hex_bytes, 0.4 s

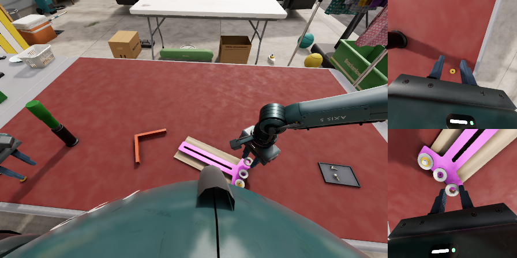R 193 498 264, 0 100 0, -50 0 87, 31. L -548 484 223, 15 99 -3, -17 0 -99, 38. Base. Camera 1316, 0 78 63, 100 0 0

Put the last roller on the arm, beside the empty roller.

800800800800800800CFF5698C78F57F964F813A7B800800800
